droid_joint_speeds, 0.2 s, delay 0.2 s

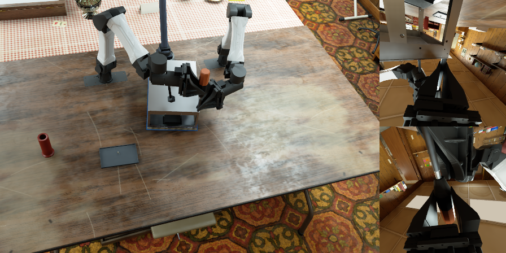R joints 27 8 113 -30 45 -1, 443 28 1005, 31 95 -1, -95 31 -1, 36. L joints 18 13 126 -38 32 -10, 443 31 900, 24 -96 -10, 97 25 0, 10. Camera 1401 -410 2071, -58 25 -78, 29 95 9

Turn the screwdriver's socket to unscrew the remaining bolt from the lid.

[0.00, 0.00, 0.00, 0.00, 0.01, 0.01, 0.65, 0.27, -0.26, 0.35, -0.20, 0.98, 0.20, 1.00]
